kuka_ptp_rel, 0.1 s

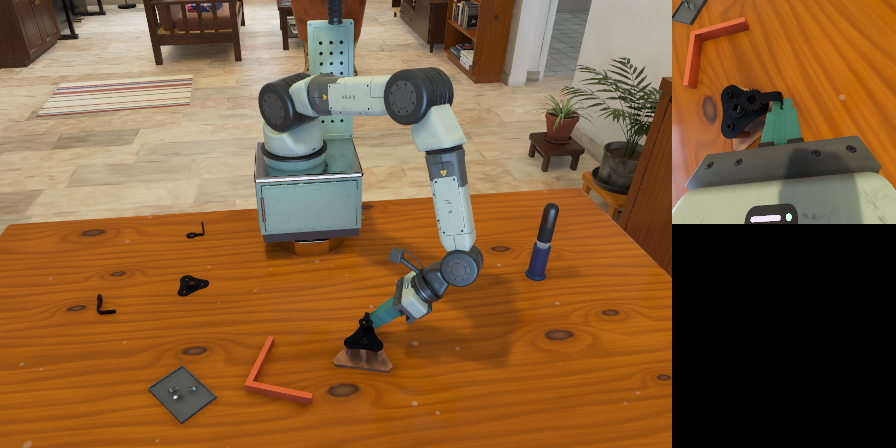R joints -42 69 -10 88 -22 62 -20, 392 114 46, -15 -70 -70, -96 28 -7, 2. Camera 1198 -45 817, -83 8 -55, 10 99 -1

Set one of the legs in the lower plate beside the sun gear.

PTP_REL {A1 -0.01, A2 0.08, A3 0.01, A4 -0.04, A5 0.01, A6 -0.03, A7 0.03}
GRIP(0.0)
